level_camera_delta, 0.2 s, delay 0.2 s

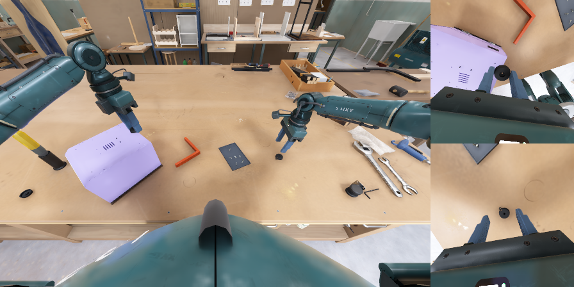R 291 457 435, -14 99 0, -1 0 100, 57. L -273 308 375, 13 99 -3, 86 -13 -49, 34. Base. Head 0 46. Camera 546, 0 72 69, 100 0 0

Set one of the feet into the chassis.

R516526507500500484500 L485514503504504515496 B500500500 E500499
